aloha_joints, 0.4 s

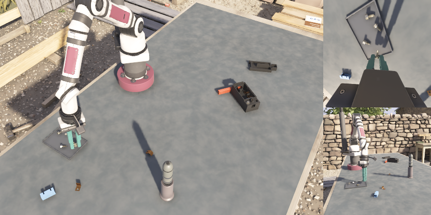R joints 125 43 101 -16 34 125, -266 -357 37, -12 -6 -99, 94 31 -13, 13. Camera -66 -1007 880, 13 67 -73, 98 -18 0
[2.175, 0.759, 1.758, -0.279, 0.593, 2.178, 0.17]

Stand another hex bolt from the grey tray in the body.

[2.038, 0.792, 1.661, -0.074, 0.704, 1.898, 0.01]
